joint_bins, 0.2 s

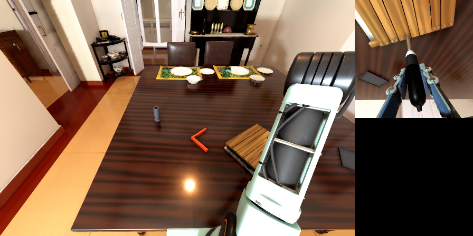R joints 29 40 -19 78 6 35 14, 542 -493 207, 26 -42 -87, 85 53 0, 29. Torso joints 303. Base. Camera 2 136 687, 76 -1 -65, -1 -100 0

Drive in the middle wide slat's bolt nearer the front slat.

128 128 128 128 128 128 128 1 128 128 128 128
